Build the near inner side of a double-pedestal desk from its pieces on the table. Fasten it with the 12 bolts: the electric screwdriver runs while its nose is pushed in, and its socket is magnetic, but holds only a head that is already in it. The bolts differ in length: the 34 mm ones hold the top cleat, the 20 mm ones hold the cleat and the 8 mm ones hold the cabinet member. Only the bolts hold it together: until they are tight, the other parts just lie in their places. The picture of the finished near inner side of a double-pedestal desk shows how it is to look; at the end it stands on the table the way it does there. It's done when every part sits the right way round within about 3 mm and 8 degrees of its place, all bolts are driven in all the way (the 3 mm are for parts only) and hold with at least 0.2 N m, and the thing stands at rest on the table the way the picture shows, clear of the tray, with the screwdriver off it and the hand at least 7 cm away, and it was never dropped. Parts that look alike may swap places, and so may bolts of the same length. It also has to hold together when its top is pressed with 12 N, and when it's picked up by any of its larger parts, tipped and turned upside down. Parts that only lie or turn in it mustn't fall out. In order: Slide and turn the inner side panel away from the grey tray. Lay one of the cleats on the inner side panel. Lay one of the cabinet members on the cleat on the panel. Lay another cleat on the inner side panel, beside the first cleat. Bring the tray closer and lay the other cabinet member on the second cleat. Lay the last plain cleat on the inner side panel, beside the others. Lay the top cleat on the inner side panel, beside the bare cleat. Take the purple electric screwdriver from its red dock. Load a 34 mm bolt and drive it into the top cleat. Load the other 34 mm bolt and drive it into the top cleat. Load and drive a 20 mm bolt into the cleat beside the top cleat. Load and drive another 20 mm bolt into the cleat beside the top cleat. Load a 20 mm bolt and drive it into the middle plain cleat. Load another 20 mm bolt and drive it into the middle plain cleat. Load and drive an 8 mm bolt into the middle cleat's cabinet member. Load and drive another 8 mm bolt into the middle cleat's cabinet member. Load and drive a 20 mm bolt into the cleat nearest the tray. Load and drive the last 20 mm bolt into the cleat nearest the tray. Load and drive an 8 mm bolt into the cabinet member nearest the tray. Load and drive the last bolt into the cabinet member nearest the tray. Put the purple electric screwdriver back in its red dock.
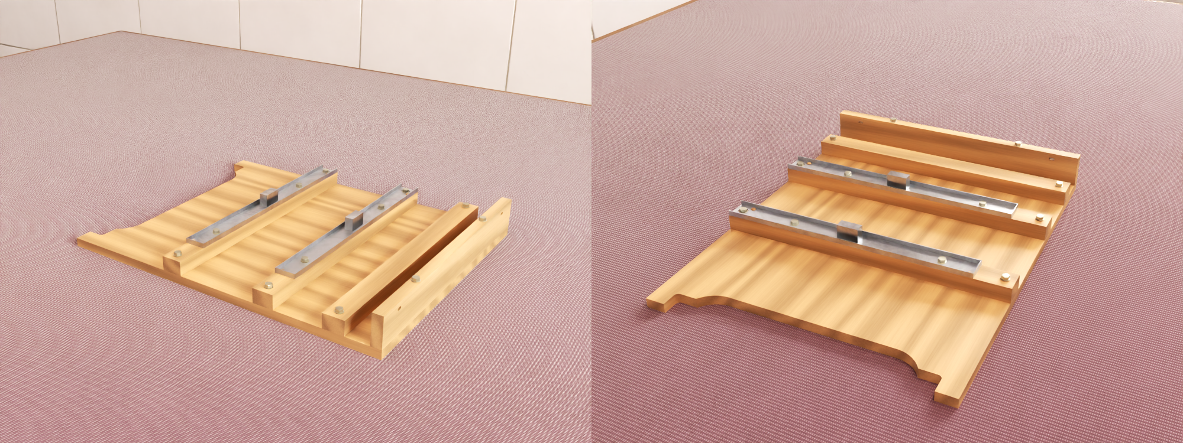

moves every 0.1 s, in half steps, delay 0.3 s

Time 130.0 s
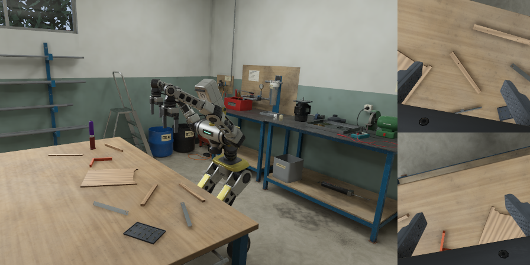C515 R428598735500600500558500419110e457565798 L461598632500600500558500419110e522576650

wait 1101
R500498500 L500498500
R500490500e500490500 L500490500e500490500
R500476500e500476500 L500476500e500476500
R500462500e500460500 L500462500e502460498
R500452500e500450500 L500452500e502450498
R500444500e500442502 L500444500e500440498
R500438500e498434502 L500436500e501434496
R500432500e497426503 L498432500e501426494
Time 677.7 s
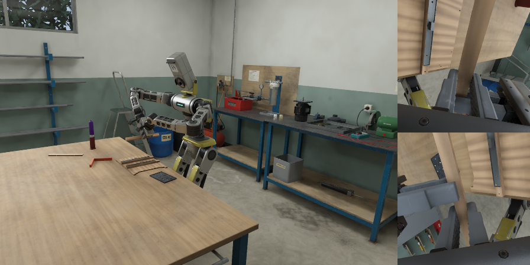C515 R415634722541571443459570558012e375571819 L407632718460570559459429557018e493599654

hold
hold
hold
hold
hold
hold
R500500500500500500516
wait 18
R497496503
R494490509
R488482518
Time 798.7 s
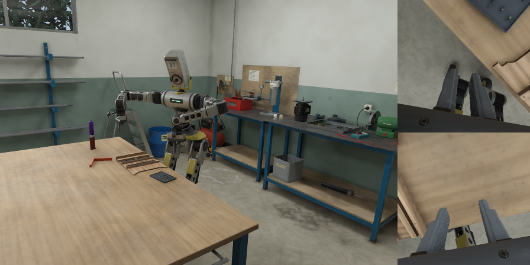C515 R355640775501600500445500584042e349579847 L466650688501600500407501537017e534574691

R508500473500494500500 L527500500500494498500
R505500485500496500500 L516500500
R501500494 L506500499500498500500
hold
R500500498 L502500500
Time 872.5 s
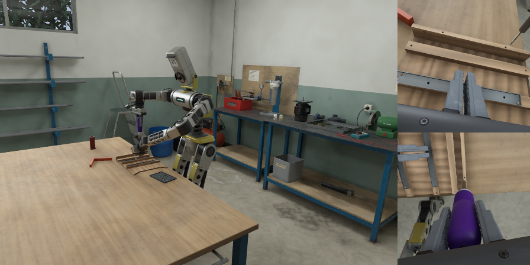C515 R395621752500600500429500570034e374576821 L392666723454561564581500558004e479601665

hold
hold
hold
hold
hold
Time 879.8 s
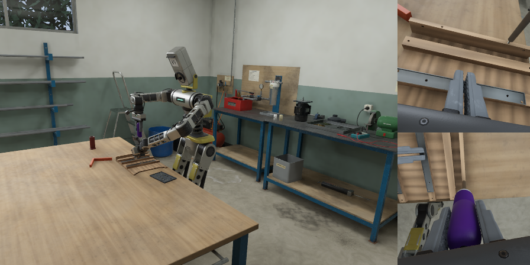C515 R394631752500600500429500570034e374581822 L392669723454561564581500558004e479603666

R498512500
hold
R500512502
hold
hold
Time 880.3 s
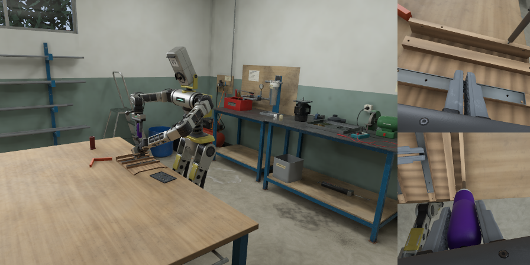C515 R394632752500600500429500570034e374582822 L392669723454561564581500558004e479604666

hold
R500512500
hold
hold
R498512502
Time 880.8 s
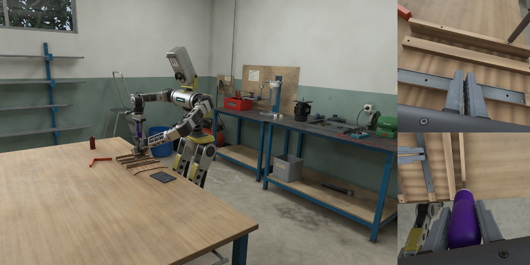C515 R394632752500600500429500570034e375582822 L392669723454561564581500558004e479604666

hold
hold
hold
hold
hold
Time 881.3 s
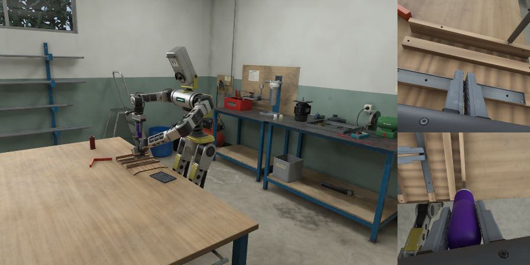C515 R394632752500600500429500570034e375582822 L392669723454561564581500558004e479604666

R500512500
hold
hold
R498512502
hold
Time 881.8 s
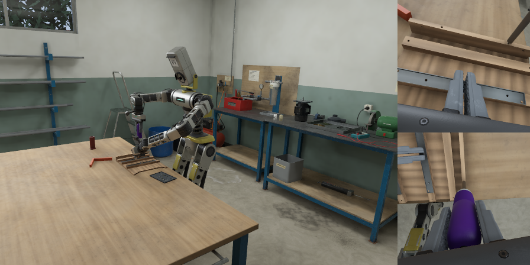C515 R394633752500600500429500570034e375582822 L392669723454561564581500558004e479603666

hold
R500514500
hold
hold
hold
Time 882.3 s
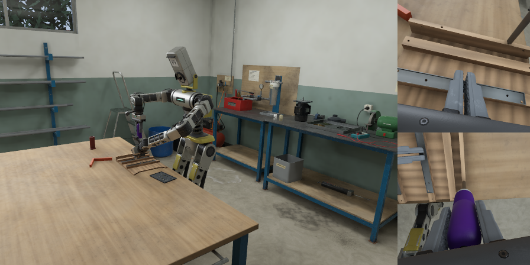C515 R394633752500600500429500570034e375582822 L392669723454561564581500558004e479603666

hold
hold
hold
hold
R498514502
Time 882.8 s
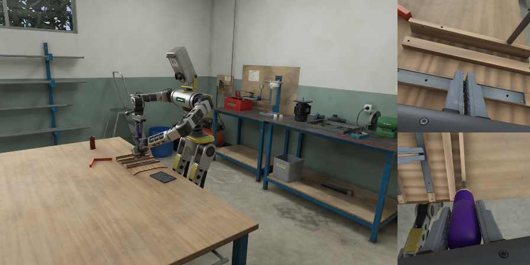C515 R394633752500600500429500570034e375582822 L392669723454561564581500558004e479604666

hold
hold
hold
hold
hold
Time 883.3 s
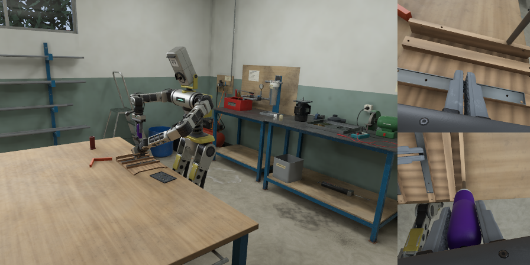C515 R394633752500600500429500570034e375582822 L392669723454561564581500558004e479603666

hold
R500514502
hold
hold
hold
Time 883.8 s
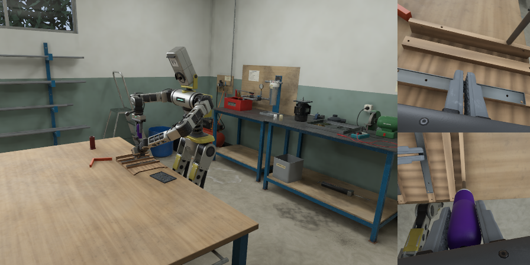C515 R394633752500600500429500570034e375582822 L392669723454561564581500558004e479603666

hold
hold
hold
hold
hold
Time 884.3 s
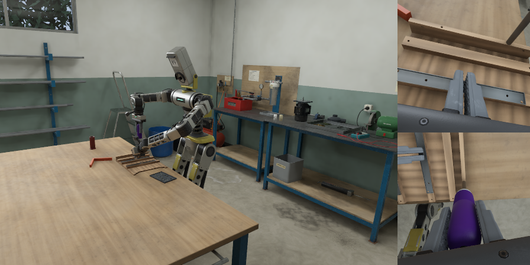C515 R394633752500600500428500570034e375582822 L392669723454561564581500558004e479603666

hold
hold
hold
Re518590494
hold
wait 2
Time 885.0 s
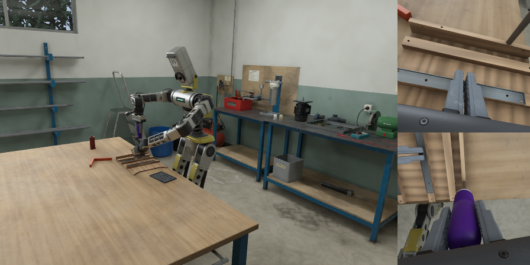C515 R394633752500600500429500570034e376589821 L392669723454561564581500558004e479604666

hold
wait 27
R498512500 L500502500
L498504500
R498508500 L498506500
R498504500 L498506500
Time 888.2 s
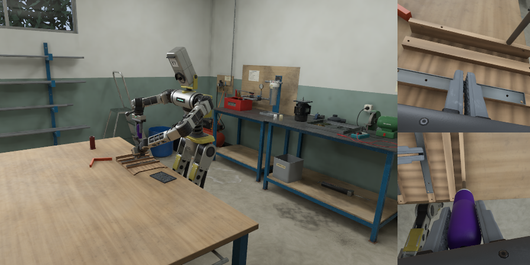C515 R394633752500600500429500570034e377593821 L392669723454561564581500558004e479604666

R498500500e500492502 L500506498
R498496500
R498494502e495480503 L500506500
R498490502
R498484500
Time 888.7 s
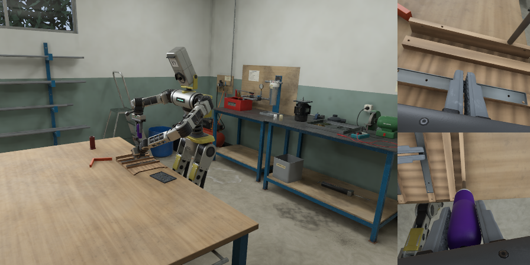C515 R394633752500600500429500570034e376592821 L392669723454561565581500558004e479604666

R498478500
R500474500e497480497
R500466500e494466499
R500456500e492454498 L502502500
R502448502e492448498 L502496498498500498500
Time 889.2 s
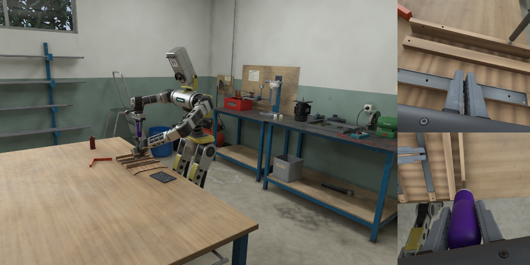C515 R394630752500600500429500570034e375588821 L392669723454561565581500558004e479604666

R500444502e494450499 L506482491499496494500
R500442502 L515466481501490488500e505454479
R500442500 L533464464501482476500
R500448498e501456496 L547472445500472463504
R500464498e500462498 L559482429500464455500
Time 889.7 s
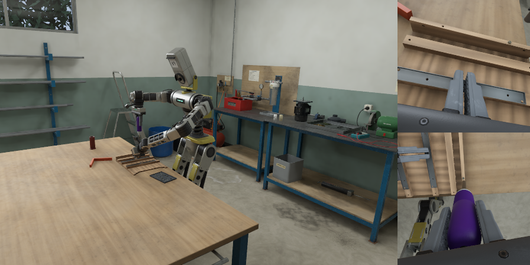C515 R393617753500600500429500570034e374576821 L393667722455563563580497560004e479599663

R500476498 L563484420498458452500e527416471
R502492500e502488500 L568498417498454452500
R500496500 L570504415496452452503e531440480
Re502490500 L566498414496452456500e536452484
L570506415493450457500e549478484
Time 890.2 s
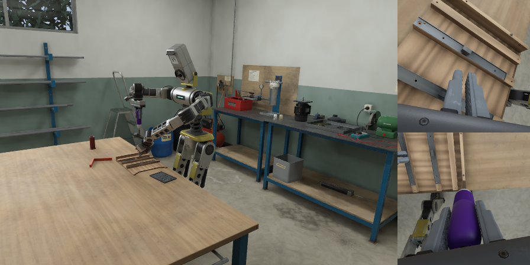C515 R394608752500600500429500570034e374569820 L407661705463578550552473581007e486577656

L567500413492448461500e554488486
L571504413490448463500e556498488
Re500492500 L571508413487446464500e556508490
L570512415487444466506e551514491
L568516415484442470500e544514496
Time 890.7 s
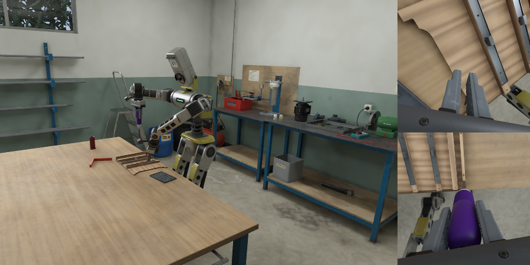C515 R394607752500600500429500570034e374568820 L424662684475591533504467594009e496571652

L567526419481444473500
L563528422481446477497
L553530430482450482500e518514500
Re500492500 L540538450487464487500
L525536469492478492500e502522500
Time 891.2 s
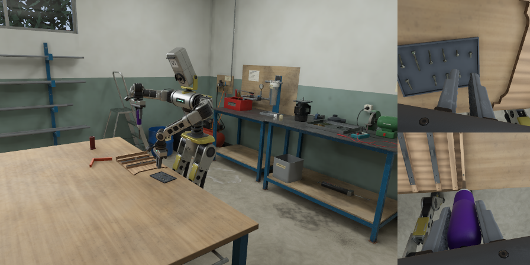C515 R393607752500600500429500570034e374568820 L444666659492599510445488582015e510573650

Re500490502 L511526488
L506520499498498498500e498518502
L498506500
hold
hold
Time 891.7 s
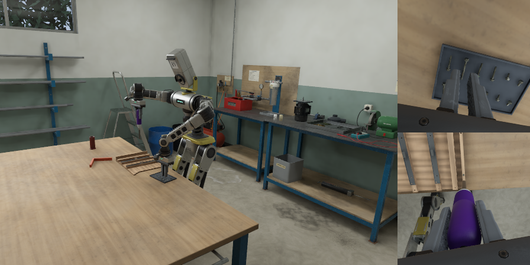C515 R394607752500600500429500570034e374568820 L452674650500600500426500567012e510577650

hold
hold
hold
hold
hold
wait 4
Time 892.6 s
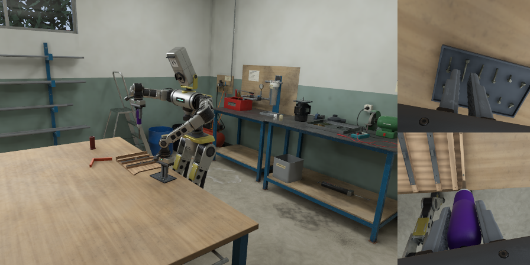C515 R394607752500600500429500570034e374567820 L452675650500600500426500567012e510578650

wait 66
L498500500
L498502500
L497508497
L495512495
L495512493
L497510495
L498510498500498500500
L500508500
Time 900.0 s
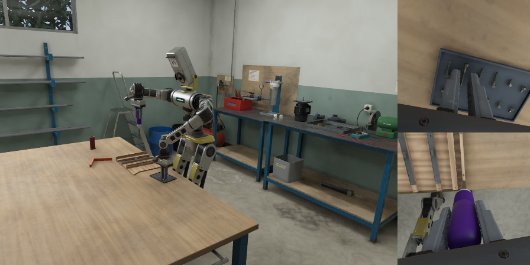C515 R394607752500600500429500570034e374567820 L451677649500600500426500567012e509579651

L500506500
L500504500
hold
L500502500500500500488
hold
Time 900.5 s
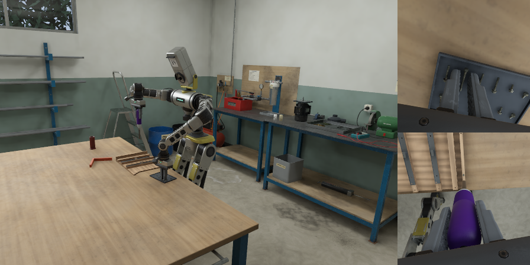C515 R394607752500600500429500570034e374567820 L450679648500600500425500567012e508580651

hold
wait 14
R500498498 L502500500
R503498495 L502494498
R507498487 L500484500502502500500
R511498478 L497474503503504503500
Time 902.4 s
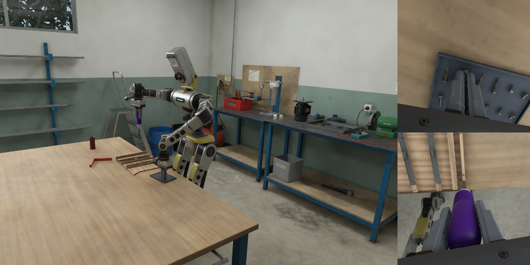C515 R394607752500600500429500570034e374567820 L450679648500600500425500567001e508580651

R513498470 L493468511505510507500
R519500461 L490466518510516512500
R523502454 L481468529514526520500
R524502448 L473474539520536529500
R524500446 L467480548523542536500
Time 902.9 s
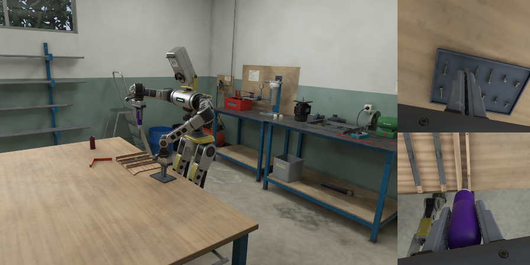C515 R397607746500600500429500570034e374567813 L449672651495600504431494572002e512578650

R526502446 L463484555523546542500
R526504446 L461486557522548548500
R526504446 L461488557519548553500
R526502446 L463488557514546556500
R526502446 L465486558512542558500
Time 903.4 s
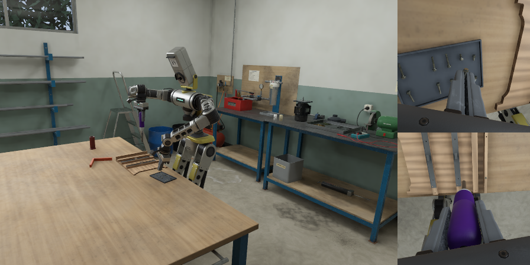C515 R403608733500600500429500570034e376566800 L441667662472592527465464586001e518580651

R524500446 L465484558509540559500
R524502448 L463482557506536563500
R524502448 L463482557505532567500
R525502450 L465480558503528568500
R525500450 L465480556501524570500
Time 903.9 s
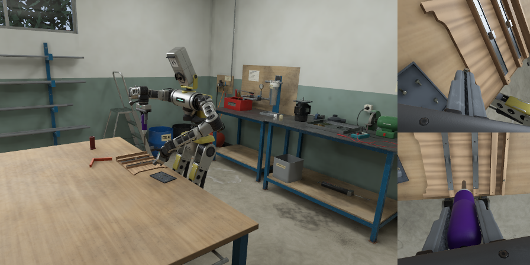C515 R410609717500600500429500570034e382566783 L430663679444562555529452583001e523593654

R524500448 L466480552499520569500
R519500451 L469482546500516566500
R517500459 L475484537500510555500e480554532
R515500471 L483488529499506543500
R511500480 L489492522497504530500
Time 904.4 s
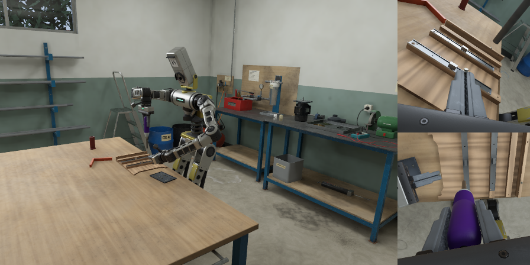C515 R416610703500600500429500570034e390565770 L421658693431521569567482572001e522611661

R507500487 L495496515500502520500
hold
hold
hold
hold
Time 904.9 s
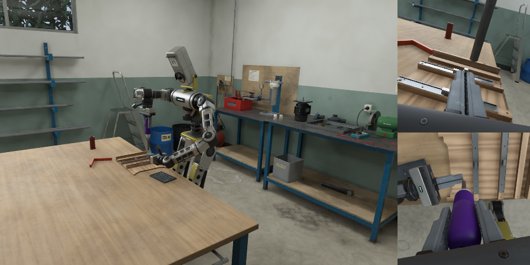C515 R419611698500600500429500570034e394565765 L418656698430503571571500570001e519619666

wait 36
R498500498
R497504493
R498506491
R498508491
R499506496 L500498500
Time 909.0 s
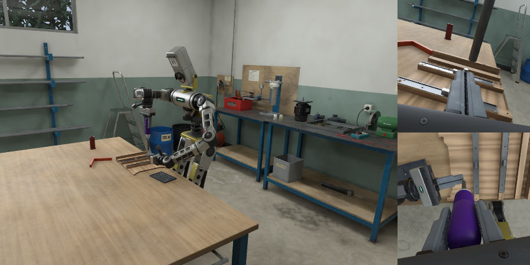C515 R418611698500600500429500570034e394565765 L418656698430503571571500570001e519618666

R500504498
hold
R500502500
R500504500
R500504500
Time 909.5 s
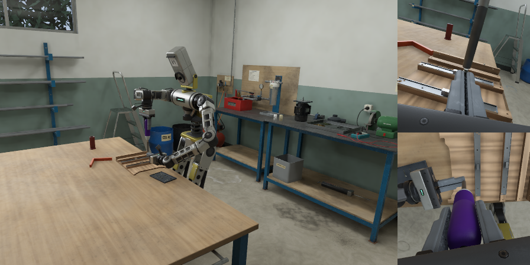C515 R418613697500600500429500570034e394566764 L418656698430503571571500570001e519618666

R500504500
R502506500
R502506500
R502506500
R500508500
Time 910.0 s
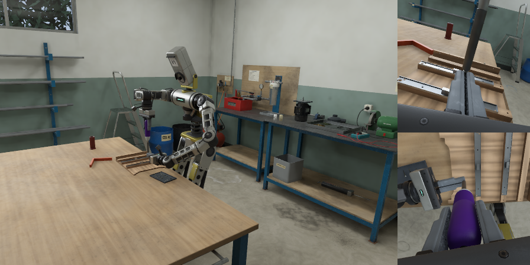C515 R418614696500600500429500570034e394566764 L418656698430504571571500570001e519618666

R500510500
R500510500
R500512500
R500508500
hold
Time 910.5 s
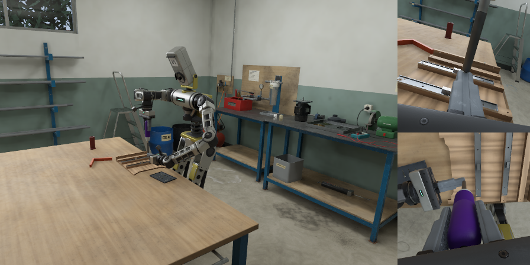C515 R418615696500600500429499570034e394567764 L418656697430504571571500570000e519618666

R502502500
R502500500
R502494500
R500492500
R502492500
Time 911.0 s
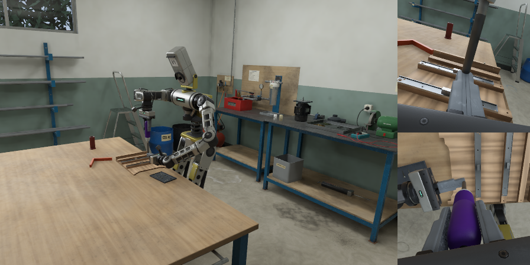C515 R418615696500600500429500570033e394567764 L418656698430503571571500570000e519618666

hold
hold
L500504500
hold
hold
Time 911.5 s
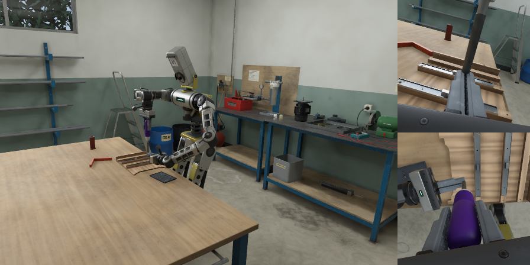C515 R418614696499600500429499570033e395566764 L418655698430502571571500570001e519618666

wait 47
L500504500498500500514
L500504500498500500505
L500504502500500498508
L500500502
L500500500500500500500
hold
L502500498500500500503
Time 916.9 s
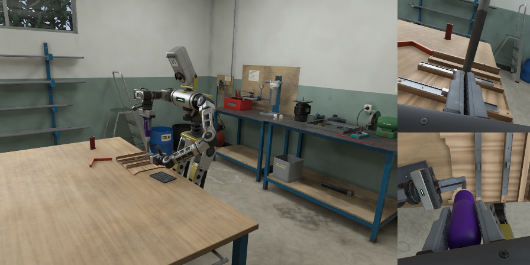C515 R419614696500600500429500570033e395566764 L418656698430503571571499570009e519619666

L503500497
L505500495
R498500500 L510498492
R495500503 L513498489
R490500508 L513498489
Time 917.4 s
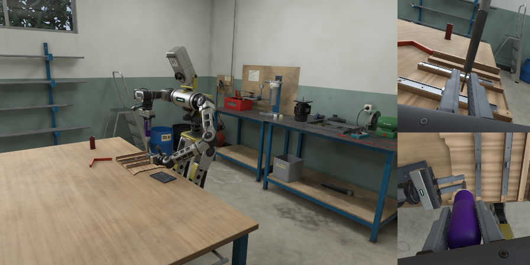C515 R418614696500600500429500570033e395566764 L418656697430503571571499570012e519618666

R480498516 L510500492498502500500
R470498524 L500502500495502497500
R458500532 L490506510491502494503
R448502540 L477506521488504491500
R439504546 L466506531486504489494
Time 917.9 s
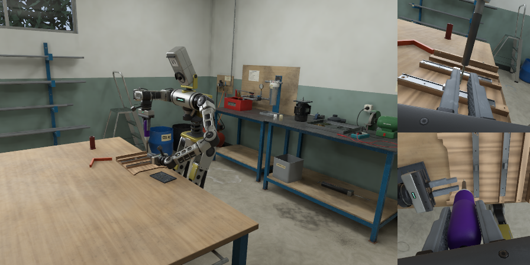C515 R416614698500600500429500570033e393567766 L421656695430503572572500570012e521617666

R436508549 L458508540483506484500
R436508547 L457510546480506481500
R437506545 L455510545477506483500
R439502546 L455510545477506483500
R438502550 L455510543478506481500
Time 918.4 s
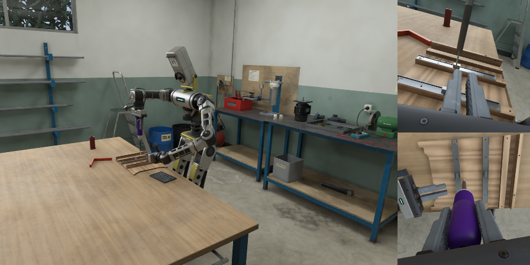C515 R400616710500600500429500570033e382568781 L413658702435521573575501566008e512614663

R438502550 L455510543478506481503e421458488
R440504548 L455512543479506483503
R442506547 L456512541479506483496
R443506543 L463514535483506484500
R449506538 L472514526485504486500
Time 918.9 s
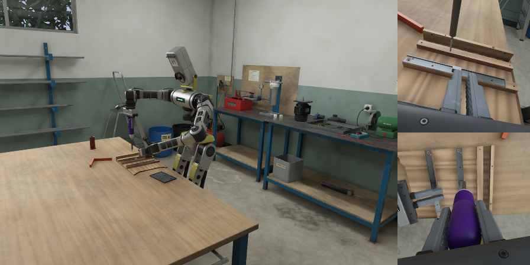C515 R383618723500600500429500570033e376570796 L401661715445545570579501562011e493606661

R459504530 L481516520488504491500
R468504522 L487514513493502496500
R480504514 L494518507497500497500
R492502506 L498516502
L500514500
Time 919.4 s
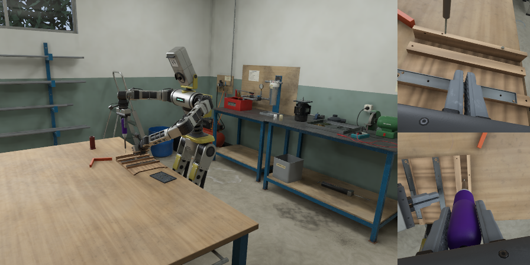C515 R370620733500600500429500570033e374571805 L393665722454561565581500558004e478600664

R500498500 L500512500
L500508500
L500504500
hold
hold
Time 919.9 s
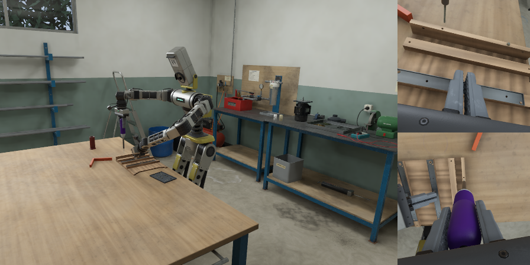C515 R368620734500600500429500570033e374571806 L392669723454562564581500558004e478602665

hold
hold
hold
hold
hold
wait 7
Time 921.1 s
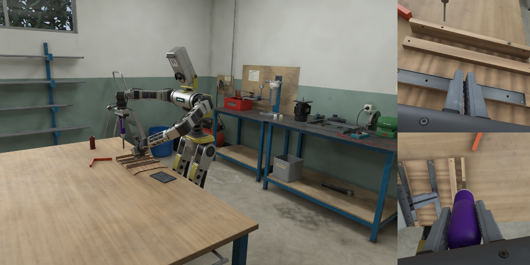C515 R368620734500600500429500570033e374571806 L392669723454562564581500558004e478602665

hold
hold
hold
hold
hold
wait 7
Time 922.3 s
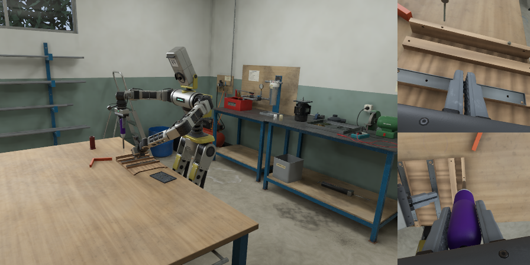C515 R368620734500600500429500570033e374571806 L392669723454562564581500558004e478602665

hold
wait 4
R500498500
R498502500
R498506498
R498510498
